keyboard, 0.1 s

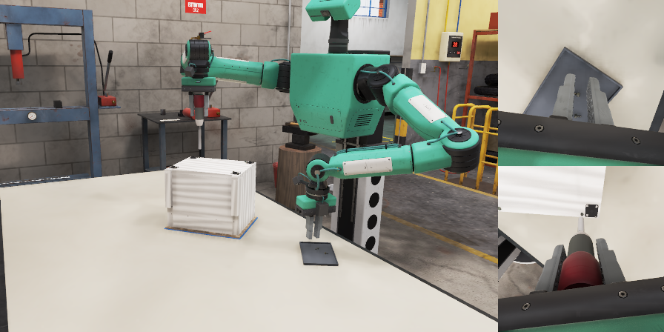R -168 198 1567, 1 100 0, -100 1 5, 36. L 202 519 1277, -3 100 6, 92 0 38, 15. Base. Camera 559, 0 24 97, 100 -2 0

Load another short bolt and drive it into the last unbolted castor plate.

R> x9 L> s1 q3 x5
